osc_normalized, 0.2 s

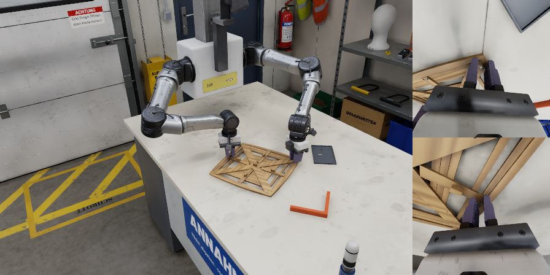R 407 -155 32, 0 0 -100, -40 -92 0, 14. L 599 69 26, 0 0 -100, 99 -11 0, 17. Base. Camera 1524 -851 896, -77 40 -51, 49 87 -6

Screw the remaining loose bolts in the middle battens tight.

[0.007, -0.001, -0.003, 0.007, 0.012, 0.131, 0.86, 0.000, 0.000, 0.000, 0.000, 0.000, 0.000, 1.00, 0.000, 0.000, 0.000]
